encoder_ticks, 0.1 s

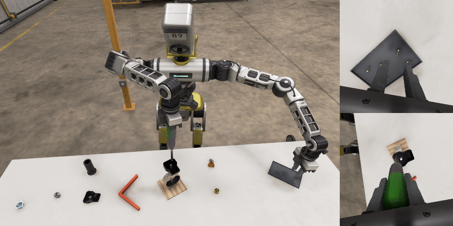R joints 125 9 -112 71 -52 88 -58, 478 -25 365, 1 0 -100, 93 38 1, 30. L joints 88 68 -122 55 -69 63 76, 420 584 60, 0 -2 -100, 100 8 0, 28. Torso joints 414. Base. Camera 1024 25 944, -75 -7 -65, -7 100 -3
3469,2150,770,2855,1451,3050,1393,30,3052,2821,663,2673,1264,2768,2915,28,414,0,0,2048

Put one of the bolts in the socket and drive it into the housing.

3470,2151,771,2855,1452,3052,1393,1,3029,2808,663,2652,1269,2747,2925,31,414,0,0,2048
